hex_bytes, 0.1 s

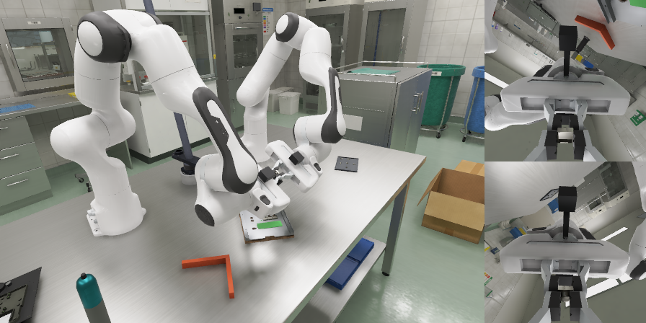R 78 410 805, 69 -1 72, -61 -54 58, 9. L 95 410 823, -68 -2 -73, 59 57 -57, 15. Camera 585, -2 41 91, 100 5 0

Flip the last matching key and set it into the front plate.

800800800800800800FFF800800800800800800FFF
